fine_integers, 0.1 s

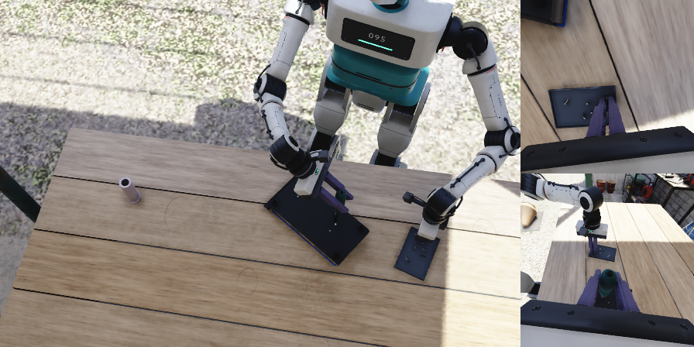R 556 78 231, -1 72 -70, 100 1 0, 31. L 472 318 15, 0 0 -100, -100 -2 0, 7. Base. Camera 1207 166 1661, -40 -22 -89, -41 91 -4
55608,7803,23132,-17389,-17594,-7311,3053,47183,31772,1502,-22424,21982,3,683,0,0,0

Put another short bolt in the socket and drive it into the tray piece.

55513,7904,23830,-17350,-17589,-7338,2057,47228,31757,1215,-22419,21978,-6,893,-1,0,-1
